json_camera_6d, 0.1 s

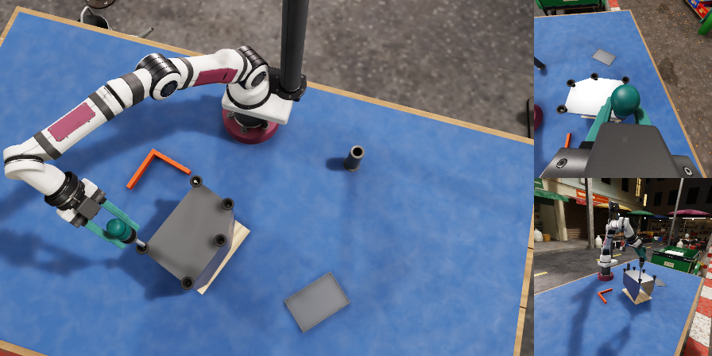R -285 114 963, 53 58 62, -57 79 -24, 34. Camera 1307, -1 -30 -95
{"arm": {"position": [-0.285, 0.114, 0.963], "rotation": [0.627, 0.221, -0.747, -0.568, 0.786, -0.245], "gripper": 0.034}}

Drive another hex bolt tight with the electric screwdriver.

{"arm": {"position": [-0.268, 0.088, 0.957], "rotation": [0.627, 0.219, -0.748, -0.568, 0.786, -0.245], "gripper": 0.024}}
